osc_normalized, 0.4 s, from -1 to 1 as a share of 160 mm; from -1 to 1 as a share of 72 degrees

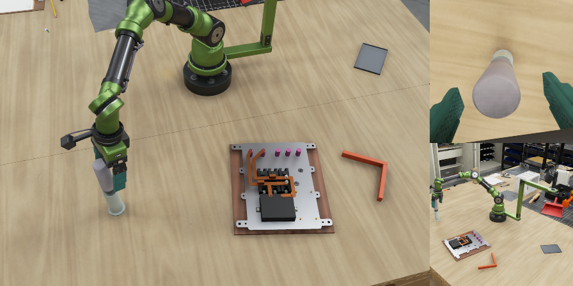R 436 -350 176, 6 -16 -98, -94 -34 0, 94. Camera 1047 -240 1033, -59 15 -79, 24 97 0

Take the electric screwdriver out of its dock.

[0.017, -0.050, -0.062, 0.000, 0.000, 0.000, -0.48]
